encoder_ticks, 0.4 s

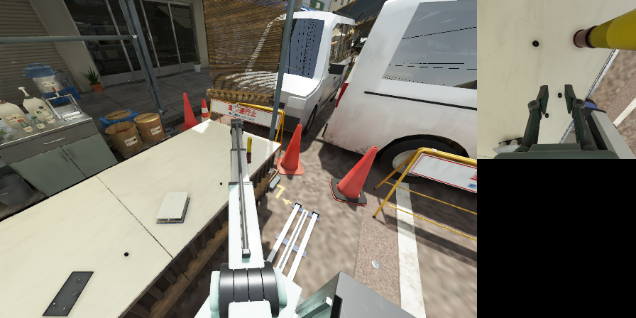R joints 52 91 205 210 0 -91 19, 593 -685 155, -1 0 -100, -94 -33 1, 30. Torso joints 630. Base. Head -54 39. Camera 5 101 871, 46 -63 -63, -81 -59 0
2634,3089,205,210,2043,1007,2265,30,630,0,0,2048,1434,2491

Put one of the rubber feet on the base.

2608,3031,239,245,2048,1064,2292,30,630,0,0,2048,1434,2491
